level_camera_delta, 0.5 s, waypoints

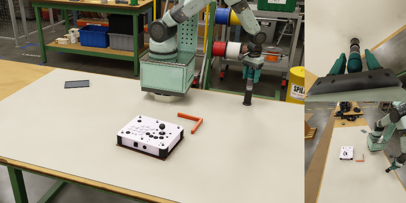R 519 678 1624, 0 100 0, -64 0 77, 58. Camera 829, 0 45 89, 100 0 0

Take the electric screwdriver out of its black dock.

R501506499500500500500
